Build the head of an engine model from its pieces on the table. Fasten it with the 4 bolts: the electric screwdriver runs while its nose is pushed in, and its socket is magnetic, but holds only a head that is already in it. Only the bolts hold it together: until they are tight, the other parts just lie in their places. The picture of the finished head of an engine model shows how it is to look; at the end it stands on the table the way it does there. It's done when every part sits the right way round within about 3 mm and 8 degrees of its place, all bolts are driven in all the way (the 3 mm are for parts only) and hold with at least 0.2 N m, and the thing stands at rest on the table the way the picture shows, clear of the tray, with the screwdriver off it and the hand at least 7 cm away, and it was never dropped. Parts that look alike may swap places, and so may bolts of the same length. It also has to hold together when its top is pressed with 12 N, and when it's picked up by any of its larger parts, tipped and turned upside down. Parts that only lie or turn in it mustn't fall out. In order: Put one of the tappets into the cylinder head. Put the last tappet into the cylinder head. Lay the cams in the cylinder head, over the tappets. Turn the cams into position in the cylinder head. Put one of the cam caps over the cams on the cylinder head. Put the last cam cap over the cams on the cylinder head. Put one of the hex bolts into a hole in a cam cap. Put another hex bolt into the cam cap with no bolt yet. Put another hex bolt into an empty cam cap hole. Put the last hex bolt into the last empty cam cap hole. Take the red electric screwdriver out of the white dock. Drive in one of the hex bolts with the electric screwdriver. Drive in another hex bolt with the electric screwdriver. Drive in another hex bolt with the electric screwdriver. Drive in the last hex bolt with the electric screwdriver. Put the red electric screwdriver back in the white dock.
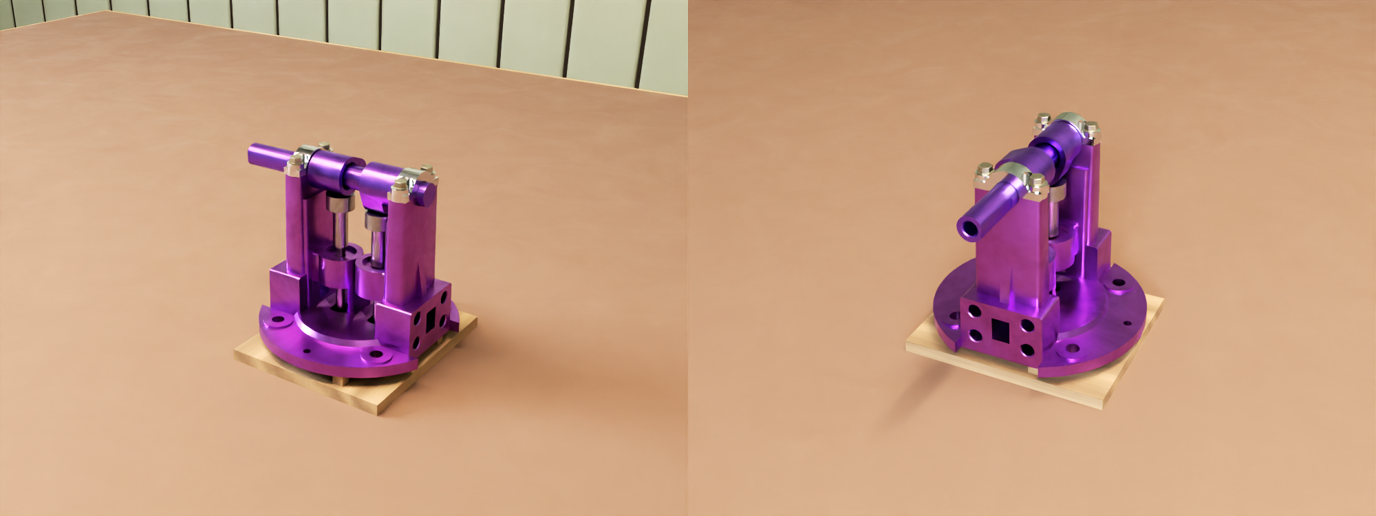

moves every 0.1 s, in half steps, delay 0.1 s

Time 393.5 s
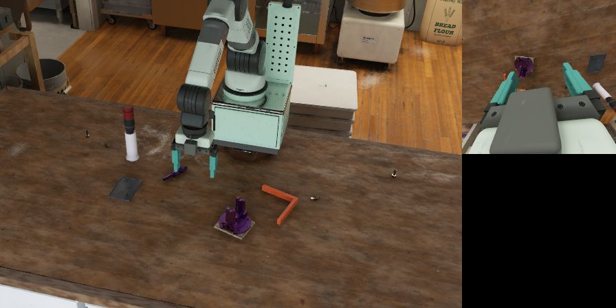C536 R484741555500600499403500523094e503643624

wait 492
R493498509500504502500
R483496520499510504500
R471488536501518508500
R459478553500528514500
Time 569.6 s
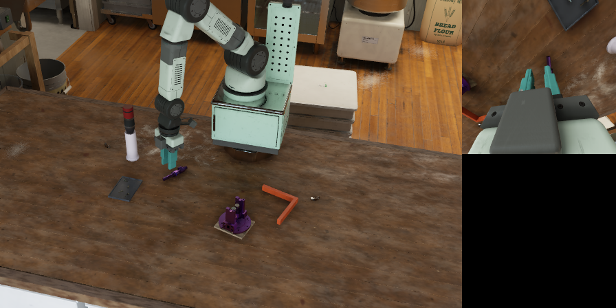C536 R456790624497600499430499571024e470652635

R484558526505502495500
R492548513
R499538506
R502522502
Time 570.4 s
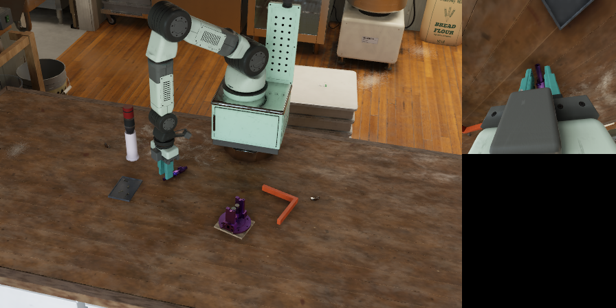C536 R454802628500600501431499572024e461663633

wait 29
R500504500
R500510500
R502516500
R502516498
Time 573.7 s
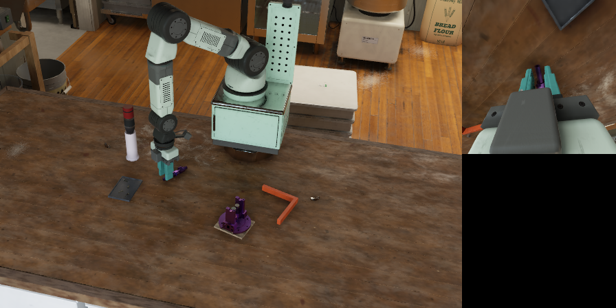C536 R454804628500600501431499572024e460665632

R500512498
R500508500
hold
hold
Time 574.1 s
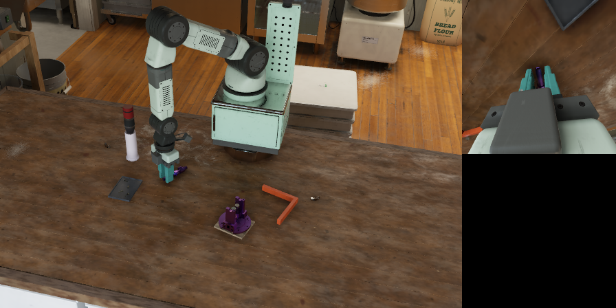C536 R454806628500600501431499572024e460666631

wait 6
R500500500500500500476
hold
hold
hold
hold
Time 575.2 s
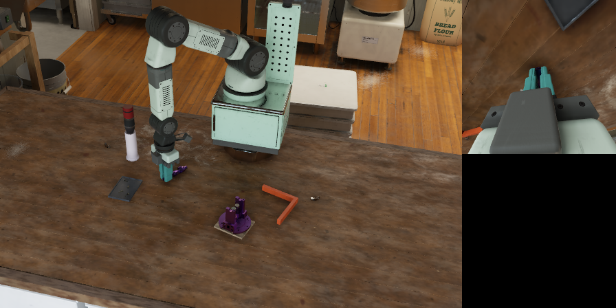C536 R454806628500600501431499572010e460666631

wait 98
R500496500
R500484500
R503468496
R508454487501500496500
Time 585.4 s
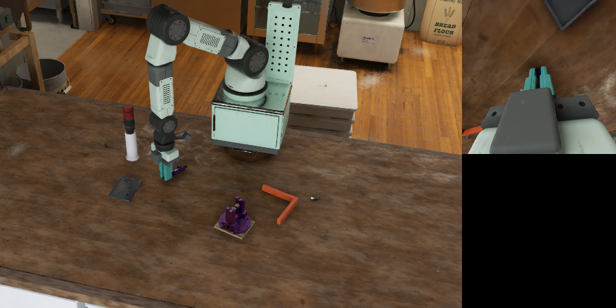C536 R454803627500600501431499572010e461663632

R516446470503498490500
R526446441506494485500
R537450420507492481500
R542454413507492479500
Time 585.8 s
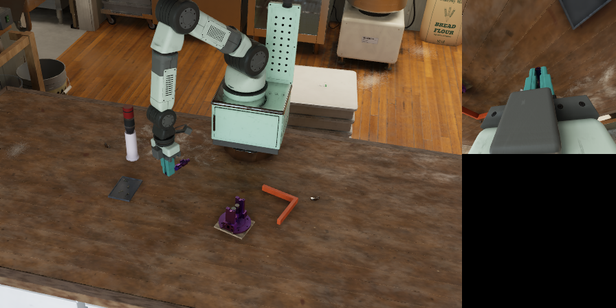C536 R459791616509599504428504570010e470655632

R546458415503492478500
R556462415499492478500
R568470416495492475500
R575484421491492475500
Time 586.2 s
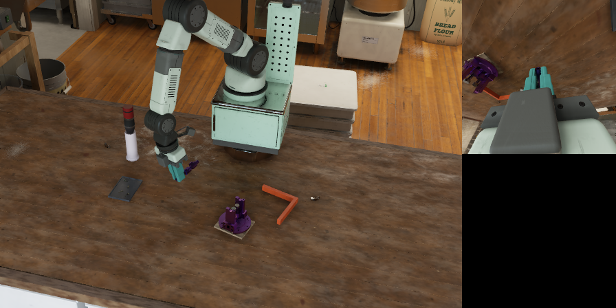C536 R472784598525597506426515565010e473655629

R579492424485492476500
R581498424481492477500
R581496422477494477500
R580490418473494478500
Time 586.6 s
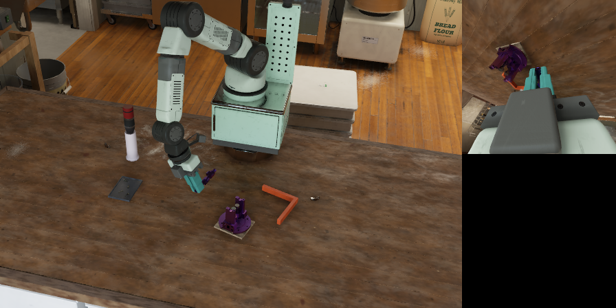C536 R489782581542591496427536558010e470660626

R573482419468496484500
R565478424465498487500
R557482433467500490500
R544496443471500492500
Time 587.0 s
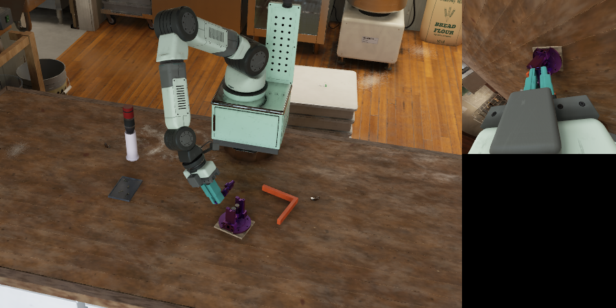C536 R504778565551583477430555545010e465665627

R529512462481500493500
R515522480
R503524494496502499500
R500518500
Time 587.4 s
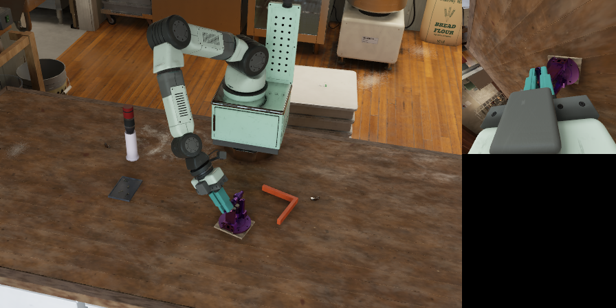C536 R508782560553579470432561540010e461672626

R500510502
hold
hold
hold
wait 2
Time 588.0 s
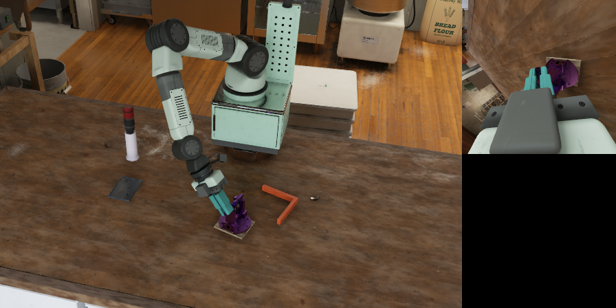C536 R508783560553579470432561540010e460673626

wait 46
R498500502
R497500504
R497500504
R498500502
R498502502
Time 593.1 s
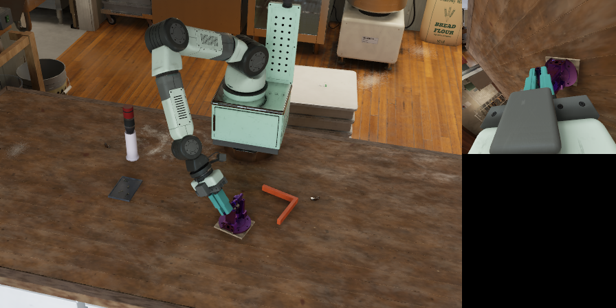C536 R507783561553579470432561540010e460673626

hold
R500502500
R500502500
R500504500
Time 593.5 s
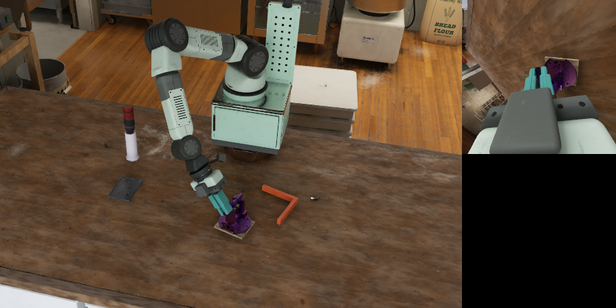C536 R507784561553579470432561540010e459673626

R500504500
R500504500
hold
R500502500
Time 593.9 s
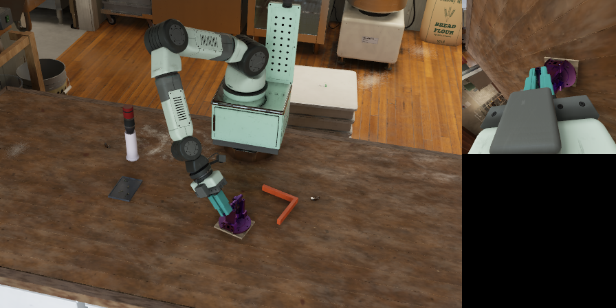C536 R507784561553579470432561540010e459674626

R500504500
R500504500
R500504500
hold
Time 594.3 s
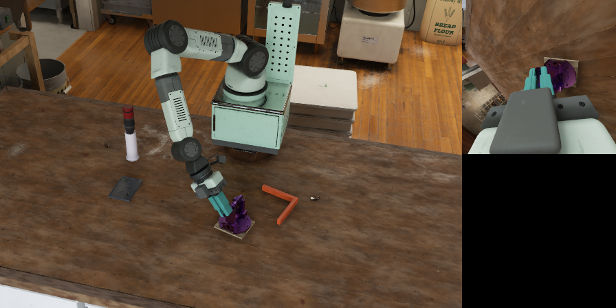C536 R507785561553579470432561540010e459675626

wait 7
R498502502
hold
hold
hold
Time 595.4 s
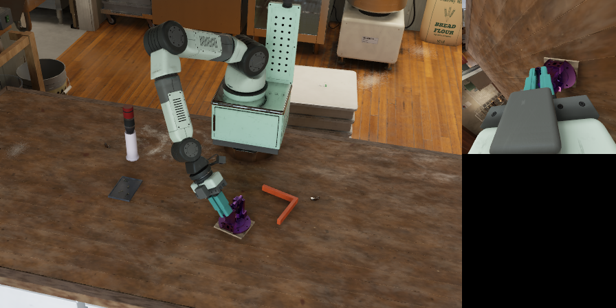C536 R507785561553579469432561540010e459675626

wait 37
R500502500500498500514
R500502500500498500512
hold
hold
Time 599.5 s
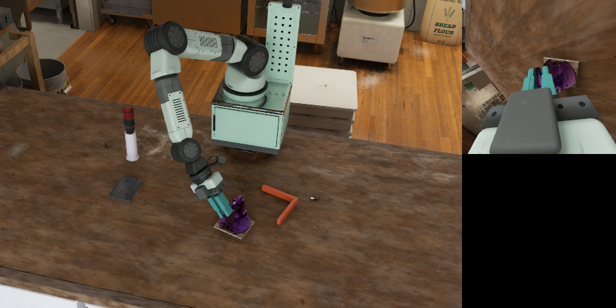C536 R507786561553579470432561540022e458675626

hold
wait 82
R498496502
R491488505
R489474507502502502500
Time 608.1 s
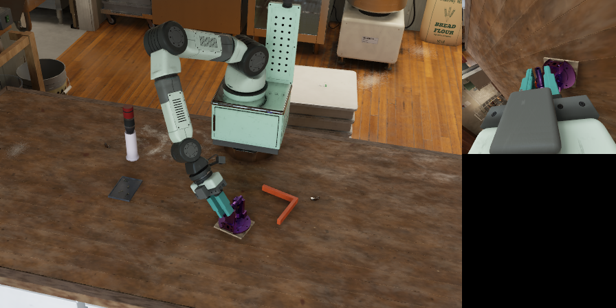C536 R507785561553579470432561539022e458674627

R491458505509502505500
R496458501520502513500
R504476497535504523500
R511494493544504532500e649454429
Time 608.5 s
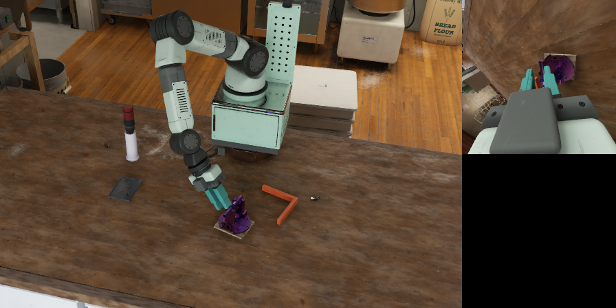C536 R505778562547585478428552547022e474661622

R513498492545502538500
R513500490545500544500
R515500490542496548500
R517502492540490550504
